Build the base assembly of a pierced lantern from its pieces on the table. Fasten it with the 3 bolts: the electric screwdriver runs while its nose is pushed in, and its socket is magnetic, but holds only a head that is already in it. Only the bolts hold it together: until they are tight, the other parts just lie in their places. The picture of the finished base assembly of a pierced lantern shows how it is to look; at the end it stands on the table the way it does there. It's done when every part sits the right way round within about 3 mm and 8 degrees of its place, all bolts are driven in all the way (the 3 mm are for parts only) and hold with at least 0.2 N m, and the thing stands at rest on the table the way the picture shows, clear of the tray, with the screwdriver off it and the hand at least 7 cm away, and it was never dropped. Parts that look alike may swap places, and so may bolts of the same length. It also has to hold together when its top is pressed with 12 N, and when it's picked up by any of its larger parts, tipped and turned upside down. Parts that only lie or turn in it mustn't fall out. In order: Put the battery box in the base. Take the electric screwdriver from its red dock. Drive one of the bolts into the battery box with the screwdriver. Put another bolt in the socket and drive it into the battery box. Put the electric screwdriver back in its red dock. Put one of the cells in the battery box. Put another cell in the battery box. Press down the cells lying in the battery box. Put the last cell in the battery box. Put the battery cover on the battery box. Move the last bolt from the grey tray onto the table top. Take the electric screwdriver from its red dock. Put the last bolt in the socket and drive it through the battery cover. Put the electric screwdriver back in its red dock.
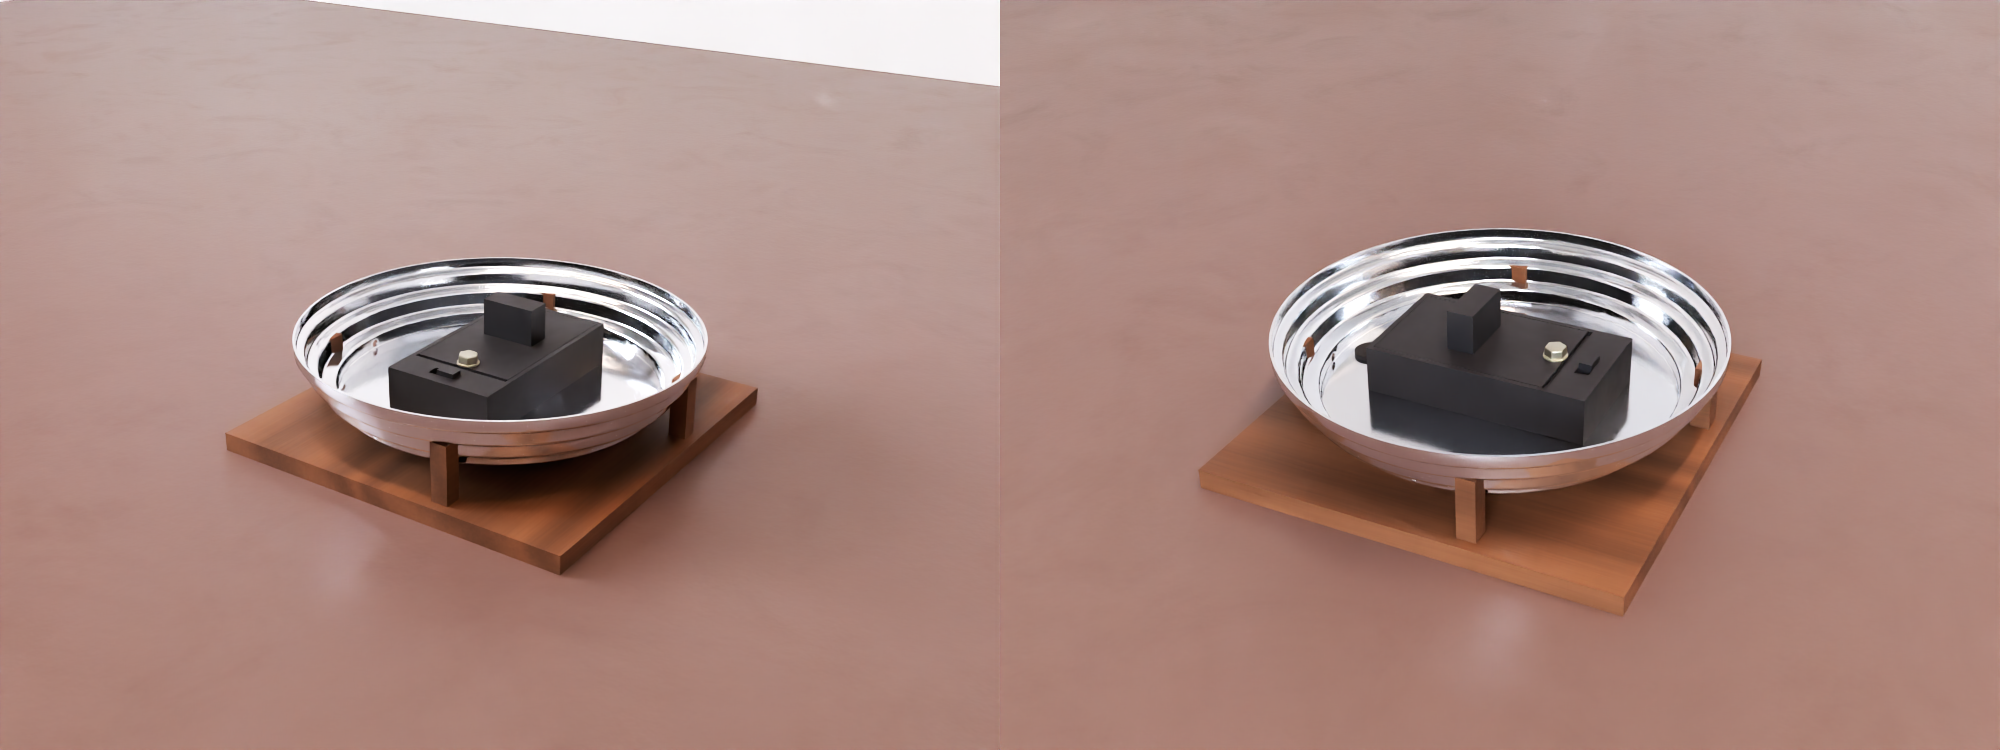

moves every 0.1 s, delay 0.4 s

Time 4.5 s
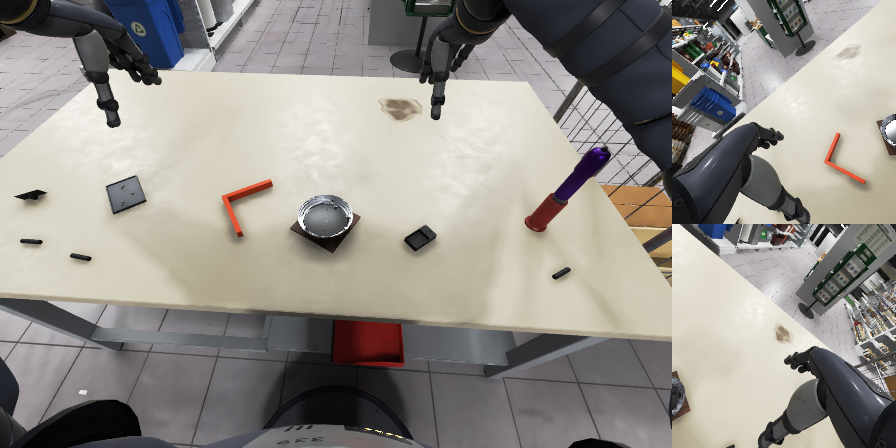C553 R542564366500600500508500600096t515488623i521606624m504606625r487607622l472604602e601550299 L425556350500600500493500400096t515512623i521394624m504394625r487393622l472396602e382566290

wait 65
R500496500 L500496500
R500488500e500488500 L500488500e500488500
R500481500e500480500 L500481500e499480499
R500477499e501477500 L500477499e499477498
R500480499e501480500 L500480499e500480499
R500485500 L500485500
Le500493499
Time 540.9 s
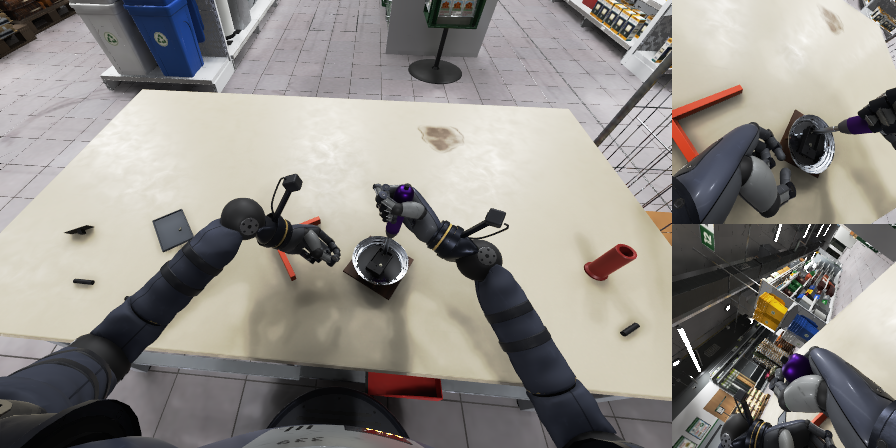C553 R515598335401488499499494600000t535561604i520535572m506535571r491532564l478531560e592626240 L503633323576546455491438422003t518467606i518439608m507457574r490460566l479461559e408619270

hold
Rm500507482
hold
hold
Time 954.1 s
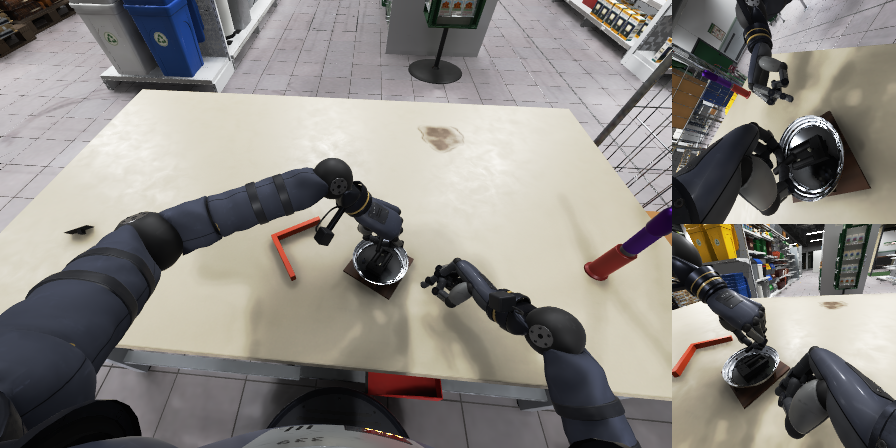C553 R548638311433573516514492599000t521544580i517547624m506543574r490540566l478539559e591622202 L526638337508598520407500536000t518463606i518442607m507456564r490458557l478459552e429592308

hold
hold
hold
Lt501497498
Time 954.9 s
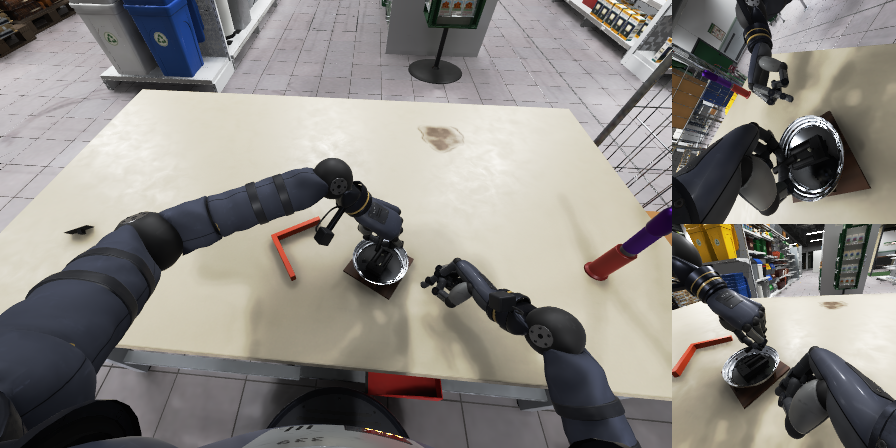C553 R548638311433573516514492599000t521544580i517547624m506543574r490540566l478539559e591622202 L526638337508598520407500536000t517462606i519442608m507456564r490458557l478459552e429592308

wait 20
Lt501497499
hold
hold
hold
hold
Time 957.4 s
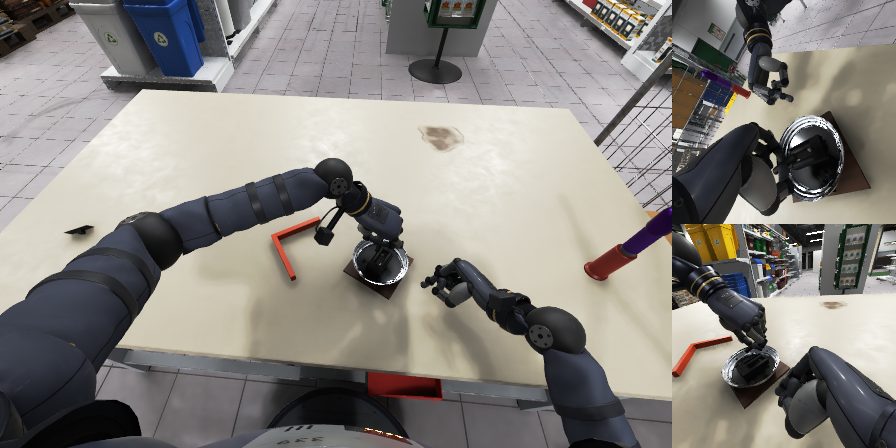C553 R548638311433573516514492599000t521544580i517547624m506543574r490540566l478539559e591622202 L526638337508598520407500536000t517463606i519442607m507456564r490458557l478459552e429592308

hold
Li500503499
hold
hold
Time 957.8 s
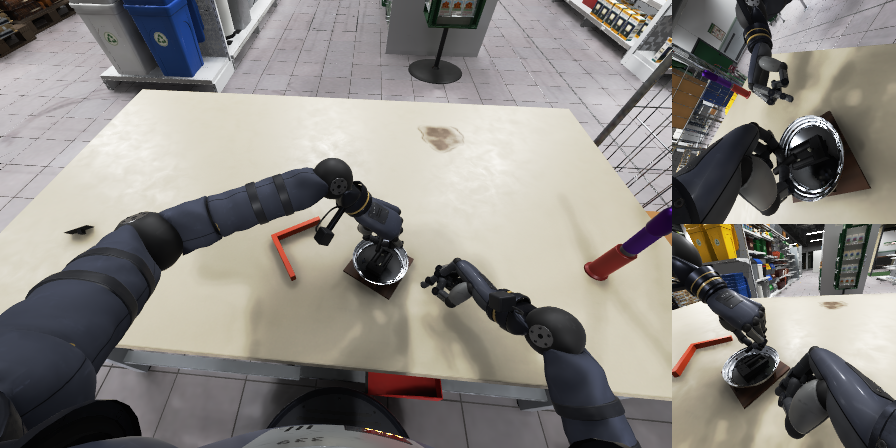C553 R548638311433573516514492599000t521544580i517547624m506543574r490540566l478539559e591622202 L526638337508598520407500536000t518463606i519442607m507456564r490458557l478459552e429592308

hold
hold
hold
hold
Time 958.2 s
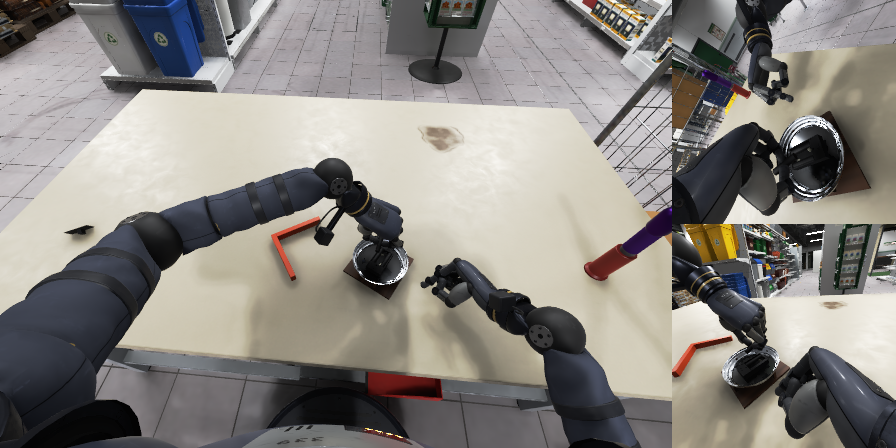C553 R548638311433573516514492599000t521544580i517547624m506543574r490540566l478539559e591622202 L526638337508598520407500536000t518463606i518442608m507456564r490458557l478459552e429592308

hold
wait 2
Li501504498
hold
hold
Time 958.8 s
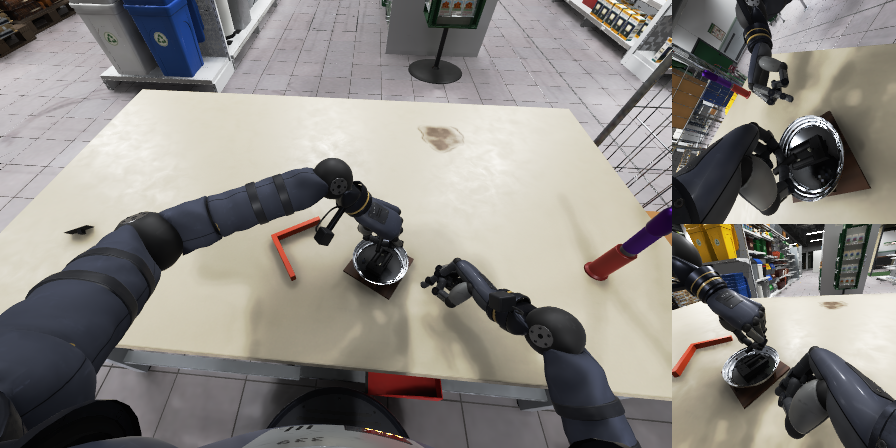C553 R548638311433573516514492599000t521544580i517547624m506543574r490540566l478539559e591622202 L526638337508598520407500536000t518462606i518442608m507456564r490458557l478459552e429592308

hold
hold
hold
hold
hold
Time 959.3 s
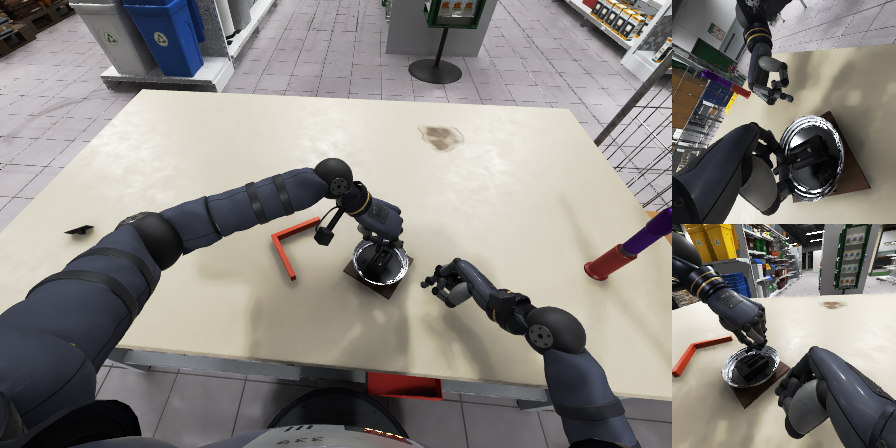C553 R548638311433573516514492599000t521544580i517547624m506543574r490540566l478539559e591622202 L526638337508598520407500536000t518462606i519442608m507456564r490458557l478459552e429592308

hold
hold
hold
hold
hold
hold
hold
hold
hold
hold
hold
hold
hold
hold
Lt500497499
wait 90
Li501504497
hold
L501502497500503500500
L503504494500508499500
L504508492500514498500i500504498
L505511492500517498500
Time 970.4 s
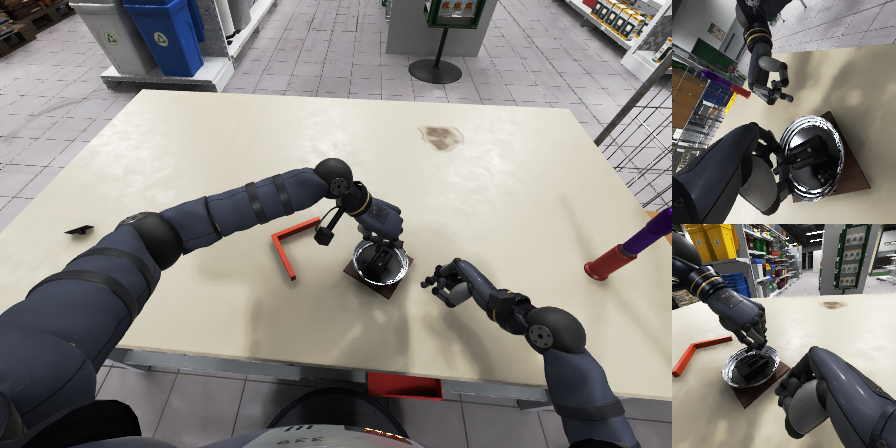C553 R548638311433573516514492599000t521544580i517547624m506543574r490540566l478539559e591622202 L526638337508598520407500536000t518462606i519442608m507456564r490458557l478459552e429592308

L504512493500514499500
L503510495500508499500
L500507497500503500500
L499504498
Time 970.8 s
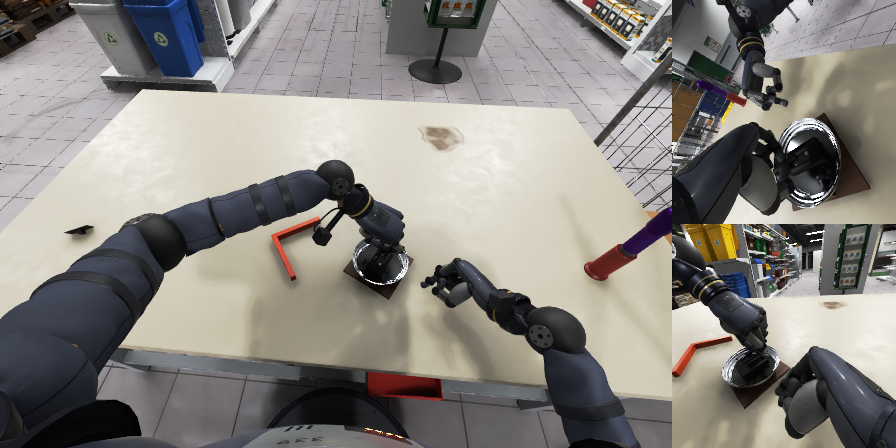C553 R548638311433573516514492599000t521544580i517547624m506543574r490540566l478539559e591622202 L528639335512597519412501547000t518463606i519443607m507456564r490458557l478459552e430593308

L499502499499500501500
L499501499498500501500
L500500499497500502500
L500500500496500503500
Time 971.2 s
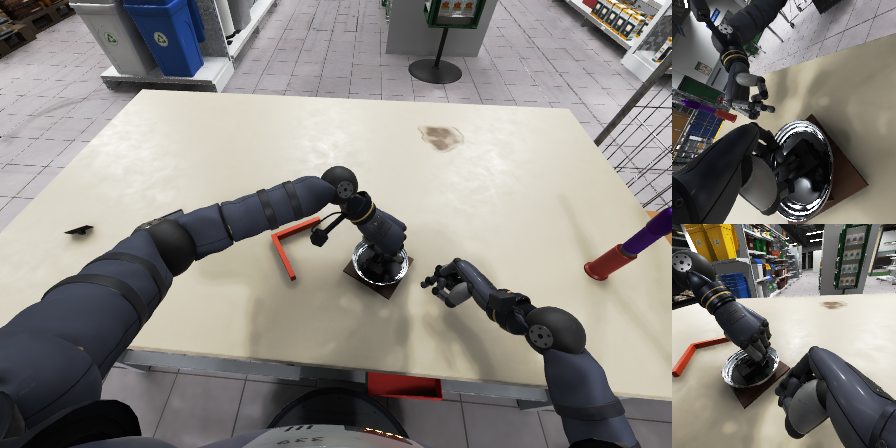C553 R548638311433573516514492599000t521544580i517547624m506543574r490540566l478539559e591622202 L529644332516597517419502559000t518463606i518443608m507456564r490458557l478459552e433595307

L500500501496500503500
L500500501497500502500
hold
hold
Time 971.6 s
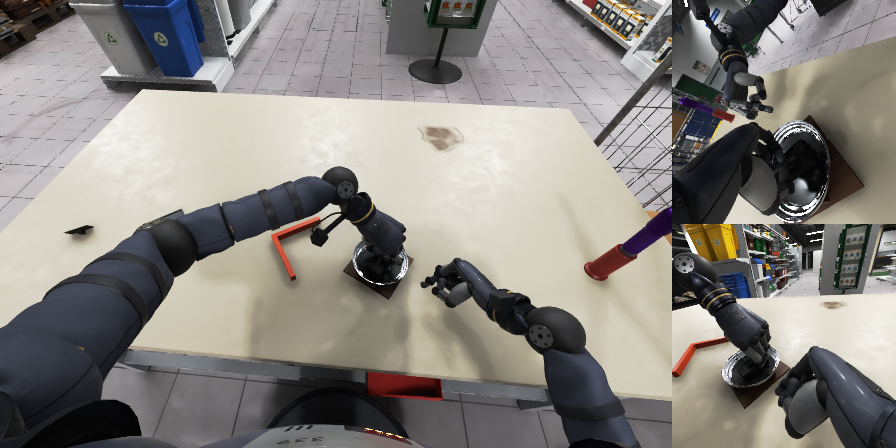C553 R548638311433573516514492599000t521544580i517547624m506543574r490540566l478539559e591622202 L528644332514598515419503559000t518463606i518442608m507456564r490458557l478459552e434595307

hold
hold
hold
hold
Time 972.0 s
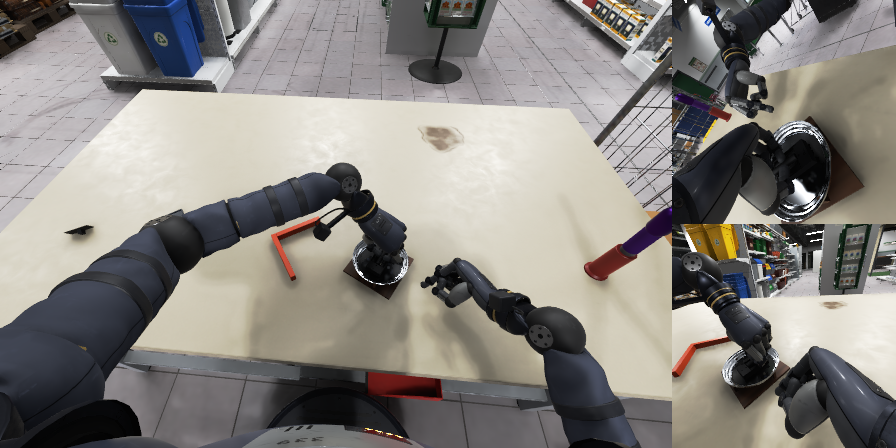C553 R548638311433573516514492599000t521544580i517547624m506543574r490540566l478539559e591622202 L528645332511599510419503559000t518463606i518443608m507456564r490458557l478459552e436594308

hold
Lt500498499i501502499
Lt500499500i500501500
Lt500501500i500499500
Lt500503500i499497500
Lt500504500i499496500
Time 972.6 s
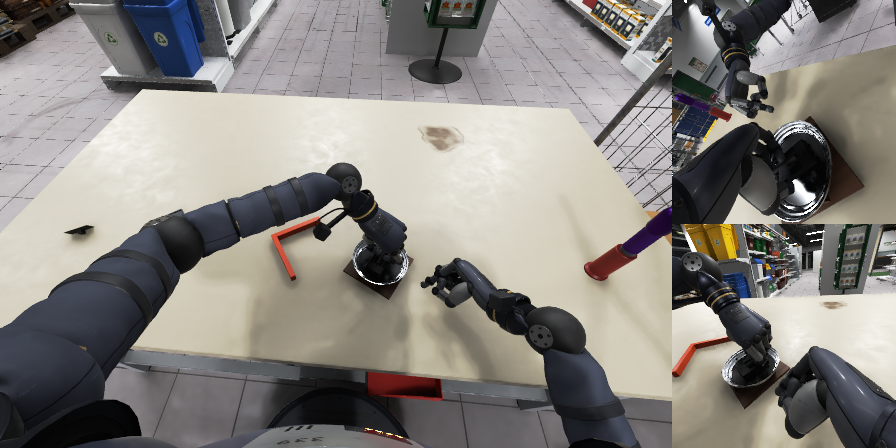C553 R548638311433573516514492599000t521544580i517547624m506543574r490540566l478539559e591622202 L528645332511599511419502559000t518463606i518443608m507456564r490458557l478459552e436594308

Lt500506501i499495500m500501502r500500502l500500502
Lm500501505l501502503
Lt500504501i500496500m500500506r500502506l500501503
Lt499504501i499496501m500500506r500501504l501503504
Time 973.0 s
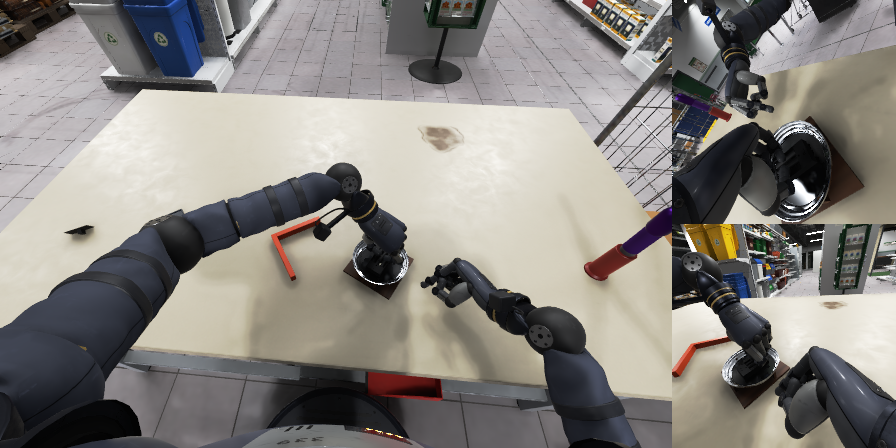C553 R548638311433573516514492599000t521544580i517547624m506543574r490540566l478539559e591622202 L528645332511599511419502559002t518465606i518440608m507456564r490458557l478459552e436594308

Lt499505501i499495501m500500502r500500504
L500498500m500500503r500500502l501501503
L500495501t500503500m500500503r500500502
L500489502501497500500t500501500i500501500r500500502e496493504
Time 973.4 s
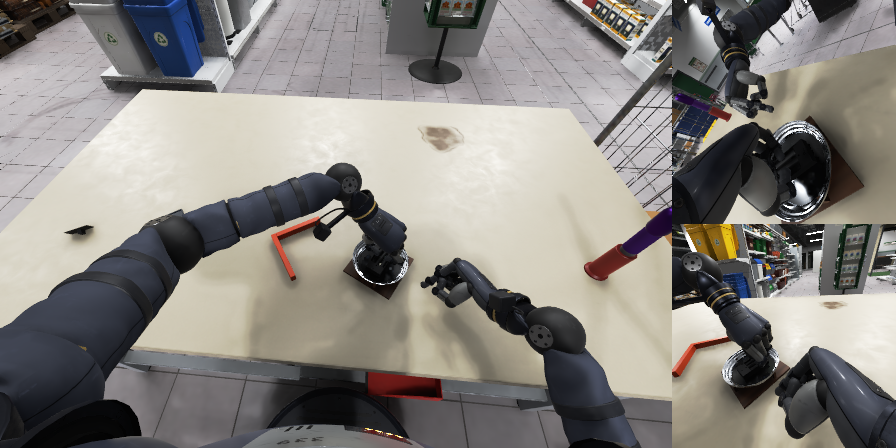C553 R548638311433573516514492599000t521544580i517547624m506543574r490540566l478539559e591622202 L528645332511599511419503559005t518467606i518438607m507456570r490459561l478460555e436594308

L498482505503490500500t500499500r500500502l500500501
L495478508504485499500i500502500
L494481509504484498500r500501501l500499501
L495488508504486499500
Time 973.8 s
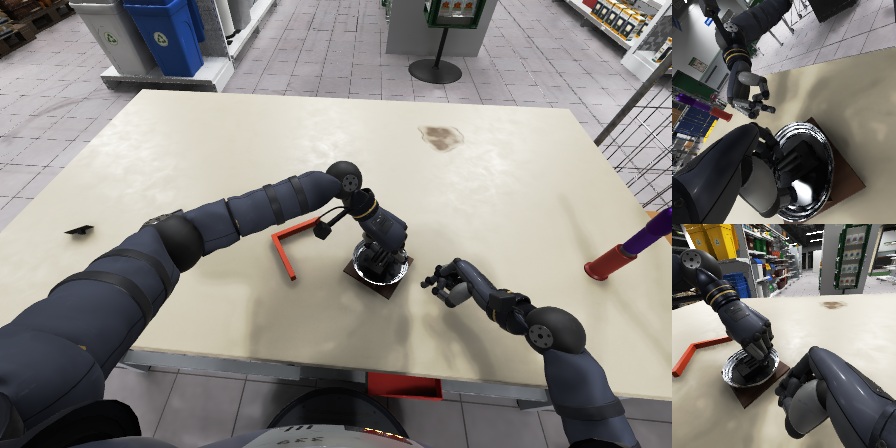C553 R548638311433573516514492599000t521544580i517547624m506543574r490540566l478539559e591622202 L529643332511599511419502558011t517471607i517434608m507457574r490459564l479462558e436594308

L497495504
L499499501501498500500
L500500500
hold
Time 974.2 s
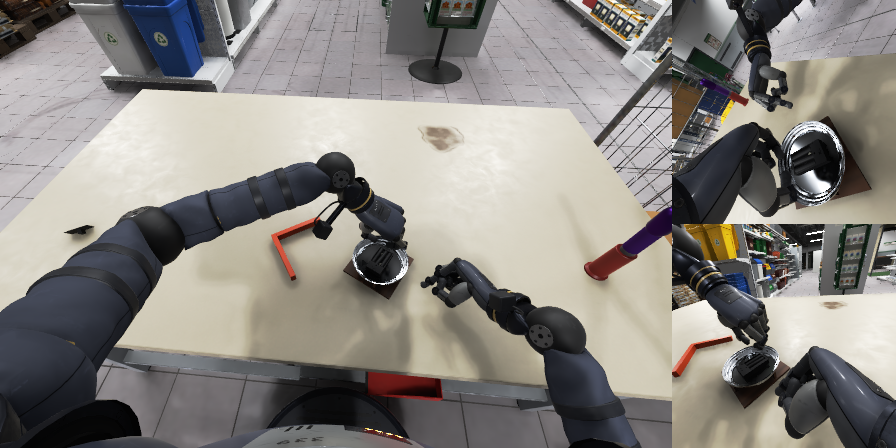C553 R548638311433573516514492599000t521544580i517547624m506543574r490540566l478539559e591622202 L527635336509598519408501540009t517470607i518436608m507457574r490460566l479461559e430590310

hold
hold
hold
hold
hold
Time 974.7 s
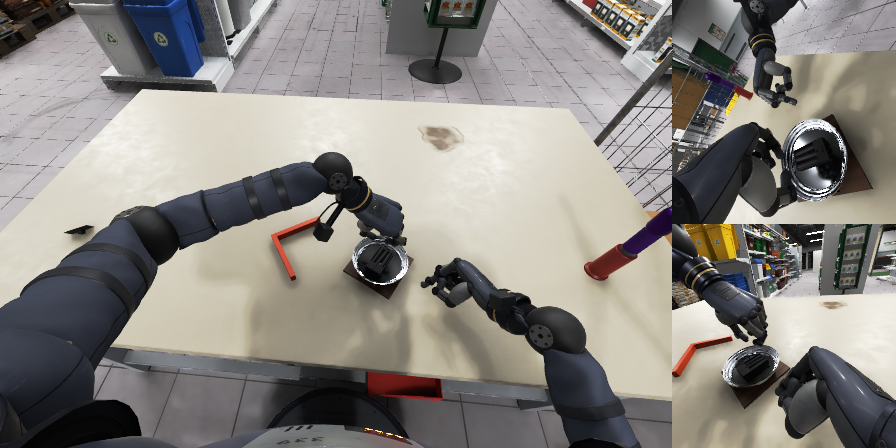C553 R548638311433573516514492599000t521544580i517547624m506543574r490540566l478539559e591622202 L526634337508598521407500536008t517470607i518436608m507457574r490460566l479461560e428590309

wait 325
Lt500499500
Lt503493500i500495504m499500499
Lt509480498i501481513m500501496r500500498l500501500
Lt513466494i507469516m500503493r500501496l500501499
Lt512462488i509462508m499502494r500502494l500501497
Lt507471490i507472500m499502493l499500498
Lt503486493i506486497r500501497l500501496
Lt501493496i503495499
Lr500500498l500501498
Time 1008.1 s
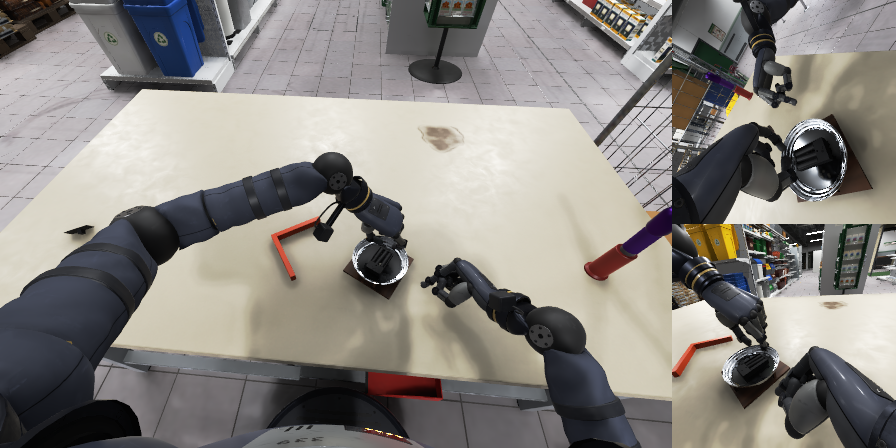C553 R548638311433573516514492599000t521544580i517547624m506543574r490540566l478539559e591622202 L526634337508598521407500536000t529439603i523405624m506459568r490461563l479462558e428590309

Lt500497499
hold
hold
hold
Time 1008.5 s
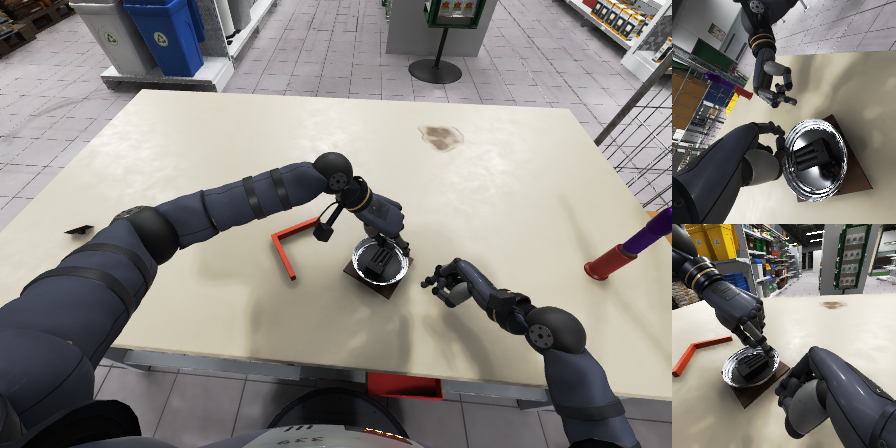C553 R548638311433573516514492599000t521544580i517547624m506543574r490540566l478539559e591622202 L526634337508598521407500536000t532424595i528390621m505460564r490462560l478462555e428590309

hold
Lt501500500
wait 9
L500499500500499499500
L498497499499496499500
L495495497499492498500
L493493496499487497500
L490492494498481495500
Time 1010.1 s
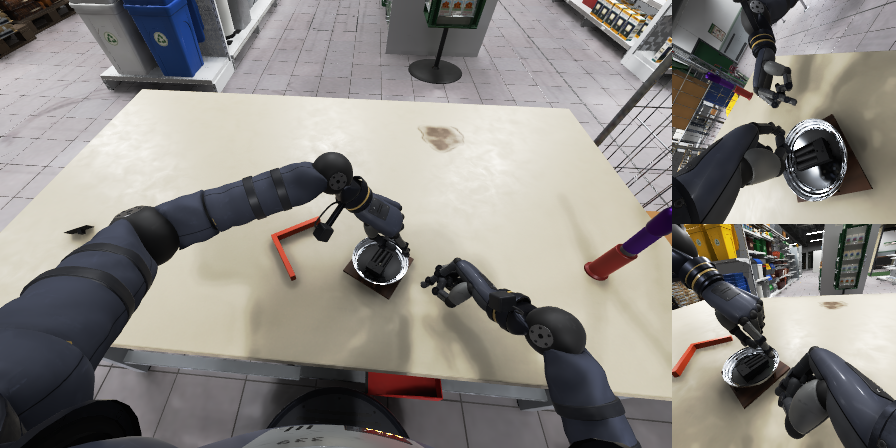C553 R548638311433573516514492599000t521544580i517547624m506543574r490540566l478539559e591622202 L526634337508598521407500536000t533422595i528390622m505460564r490462559l478463555e428590309

L486492492497476493500
L483494490497472493500
L482498488496470492500
L483500488496469492500
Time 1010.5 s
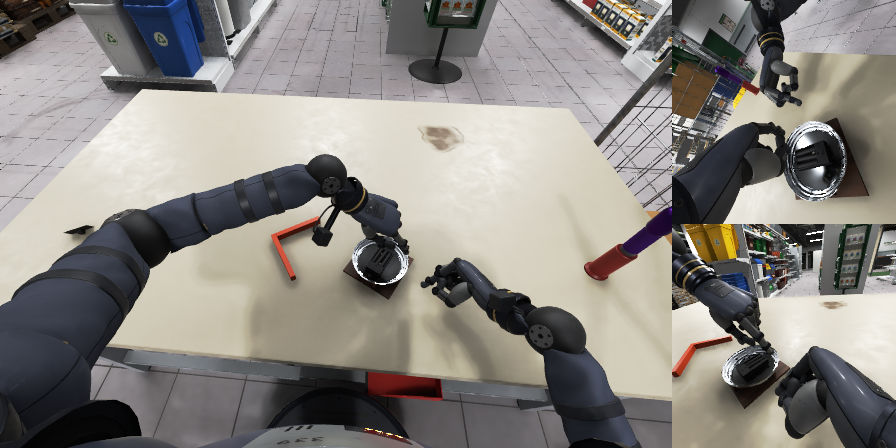C553 R548638311433573516514492599000t521544580i517547624m506543574r490540566l478539559e591622202 L524632335509598520402504521000t533422595i528390622m505460564r490462559l478463555e421591307

L483503488497469492500
L483506489497470492500
L484508490497470492500
L486509492497472493500
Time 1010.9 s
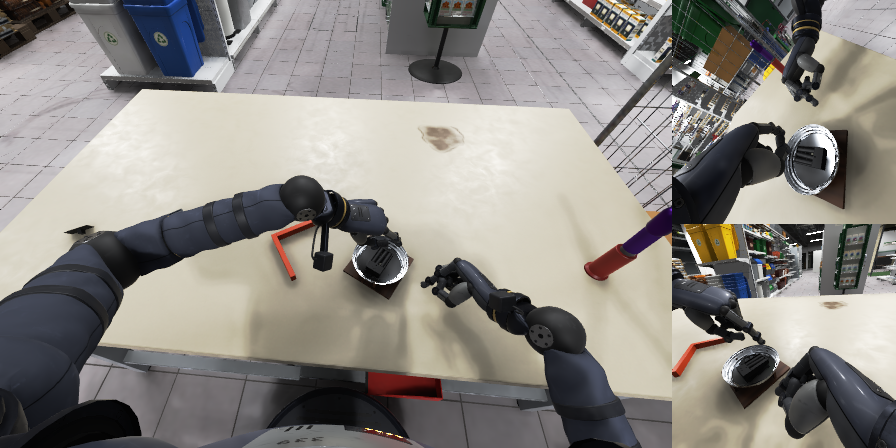C553 R548638311433573516514492599000t521544580i517547624m506543574r490540566l478539559e591622202 L517630331512597519404516478000t533422595i528390622m505460564r490462559l478463555e411599297

L489510493497477495500
L492510494498483496500
L495509495499489498500
L498506497499494499500
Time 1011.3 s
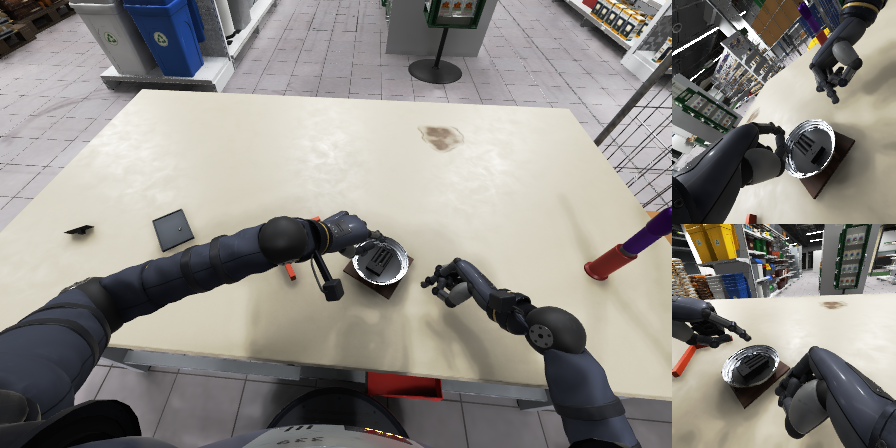C553 R548638311433573516514492599000t521544580i517547624m506543574r490540566l478539559e591622202 L510632327515597520422524442000t533422595i528390622m505460564r490462559l478463555e408608286

hold
hold
hold
hold
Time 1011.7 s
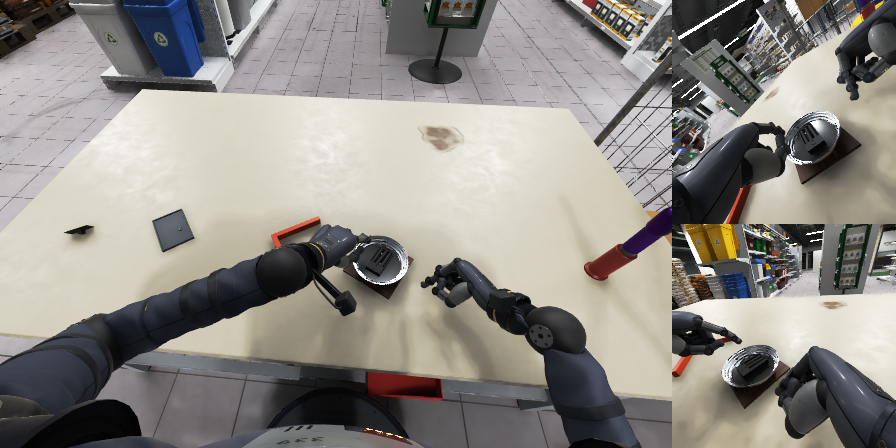C553 R548638311433573516514492599000t521544580i517547624m506543574r490540566l478539559e591622202 L506636324516597521443526422000t533422595i528390622m505460564r490462559l478463555e409617275

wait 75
L504504498
L512510494
L518514491
L520515490
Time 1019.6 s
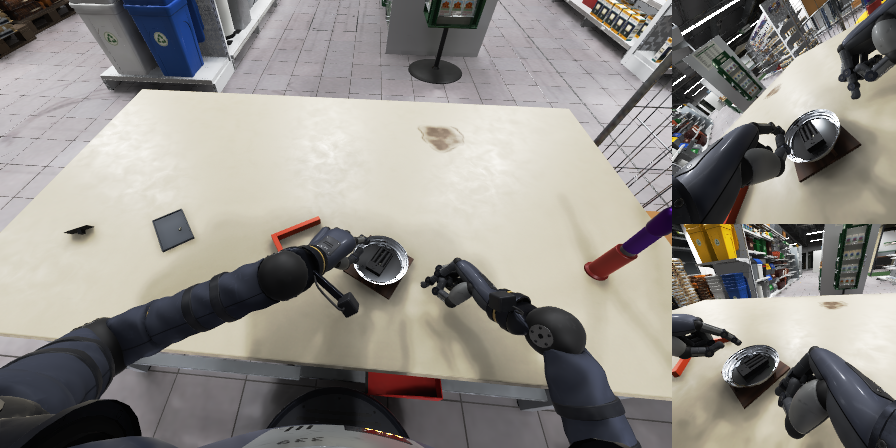C553 R548638311433573516514492599000t521544580i517547624m506543574r490540566l478539559e591622202 L506636324516597521444526422000t533422595i528390622m505460564r490462559l478463555e409617275

L516514493e513507497
L508511496
L501507500
L500505500
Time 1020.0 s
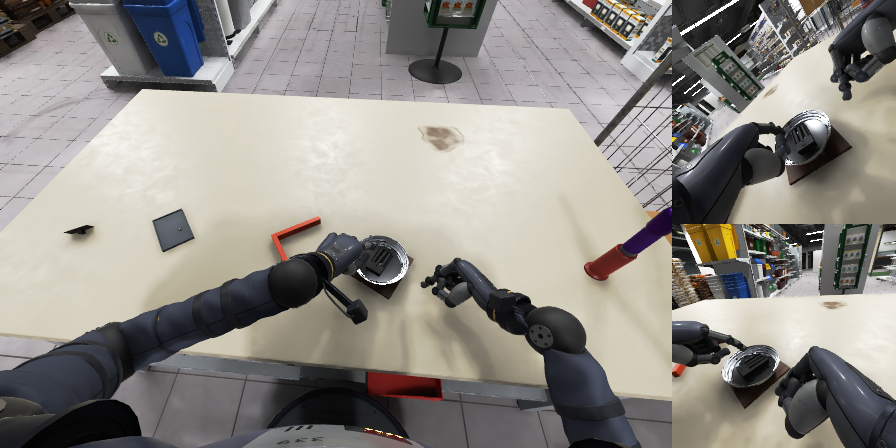C553 R548638311433573516514492599000t521544580i517547624m506543574r490540566l478539559e591622202 L512641321516597521444526422000t533422595i528390622m505460564r490462559l478463555e415621273

L500503500
L500502499
L500503500
L499503500
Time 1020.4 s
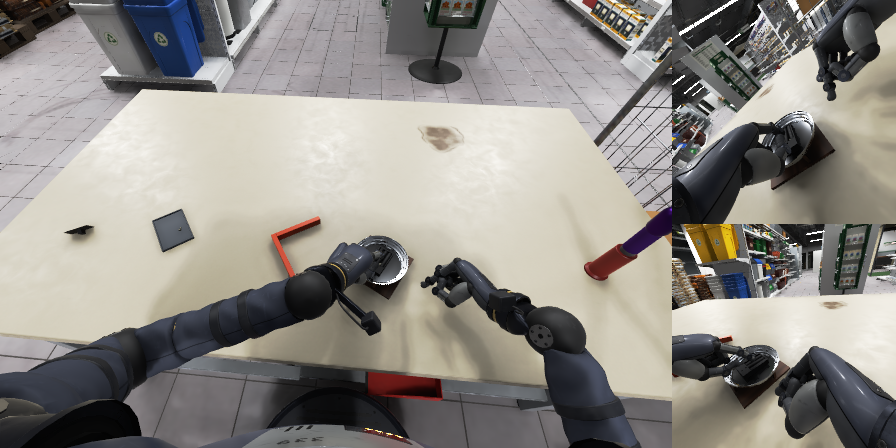C553 R548638311433573516514492599000t521544580i517547624m506543574r490540566l478539559e591622202 L515645320516597521444526421000t533422595i528390622m505460564r490462559l478463555e417622272

L499502500
hold
hold
L500501499
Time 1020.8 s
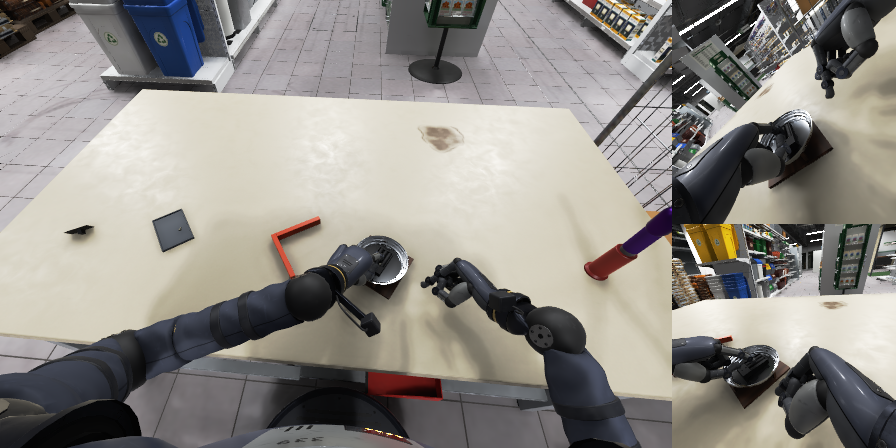C553 R548638311433573516514492599000t521544580i517547624m506543574r490540566l478539559e591622202 L515646320516597521444526422000t533422595i528390621m505460564r490462559l478463555e416622272

L501500499
Li501501500
L501498499
L500496500
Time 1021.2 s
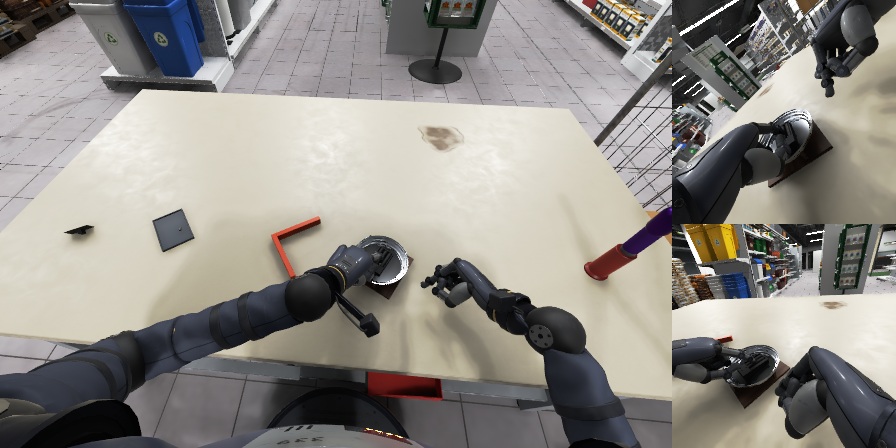C553 R548638311433573516514492599000t521544580i517547624m506543574r490540566l478539559e591622202 L515646320516597521444526422000t533422595i528389621m505460564r490462559l478463555e416622272

L499493500
L499492500
L495490503
L488486508
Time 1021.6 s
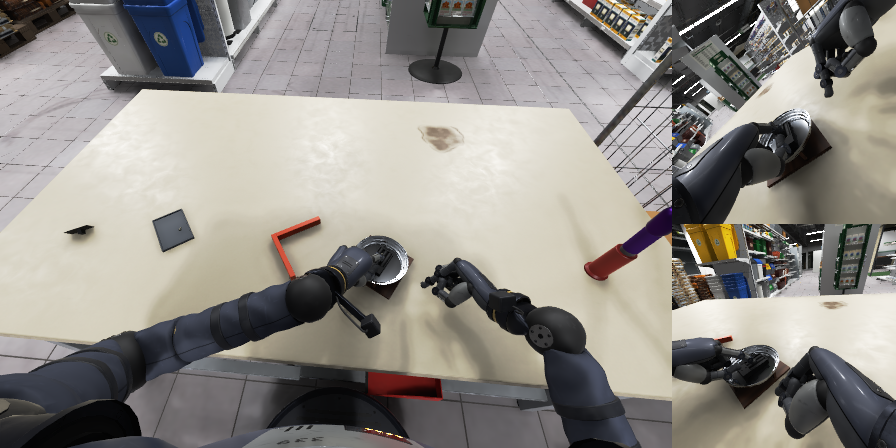C553 R548638311433573516514492599000t521544580i517547624m506543574r490540566l478539559e591622202 L515646319516597521444526422000t533422595i529390621m505460564r490462559l478463555e417622272

L483484511
L483484511
L487488508
hold
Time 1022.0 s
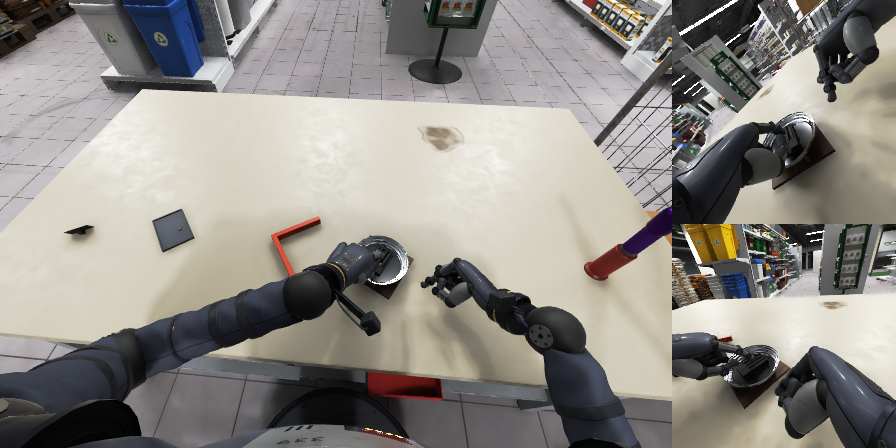C553 R548638311433573516514492599000t521544580i517547624m506543574r490540566l478539559e591622202 L513642320516597521444526422000t533422595i529390621m505460564r490462559l478463555e415620273

L499499501
hold
hold
hold
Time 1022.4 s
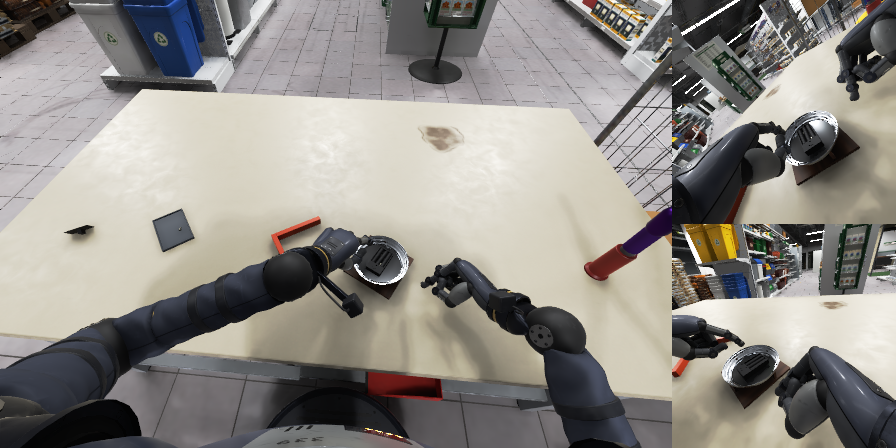C553 R548638311433573516514492599000t521544580i517547624m506543574r490540566l478539559e591622202 L507636324516597521444526422000t533422595i529390621m505460564r490462559l478463555e410617275

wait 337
L500499500
L499497502498500502500
L498495504496501504500
L497494507492503505500
L496493510487505506500
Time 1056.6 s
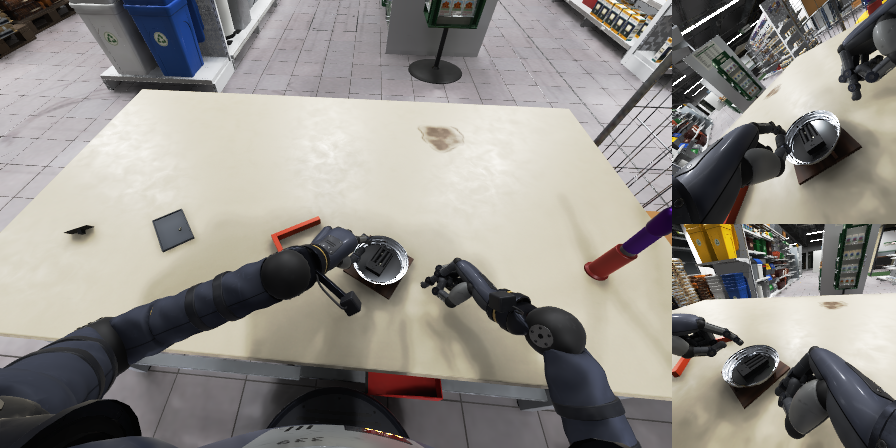C553 R548638311433573516514492599000t521544580i517547624m506543574r490540566l478539559e591622202 L507636324516597521444526422000t533422595i529390621m505460564r490462559l478463555e410617276

L494493513482507506500
L492495517479510505500
L492498519478513501500
L492501519478515495500
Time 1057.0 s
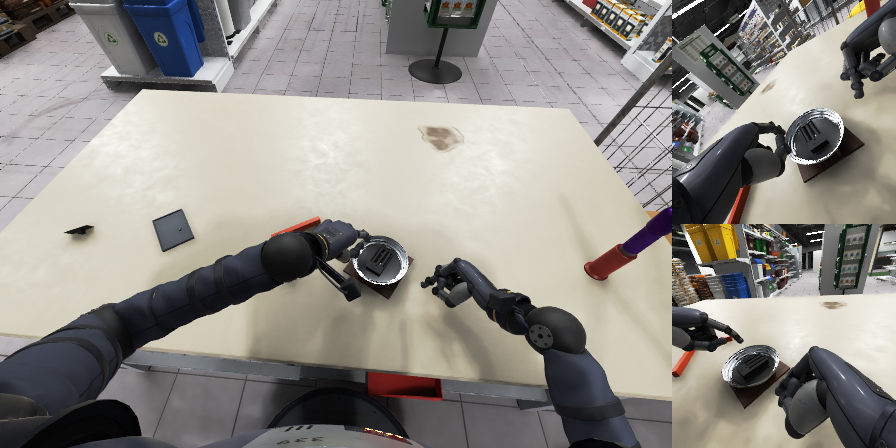C553 R548638311433573516514492599000t521544580i517547624m506543574r490540566l478539559e591622202 L506634327509599508439512422000t533422595i529390621m505460564r490462559l478463555e412613283

L491504518479516488500
L491506516481515483500
L492508513485514480500
L493509510489512479500
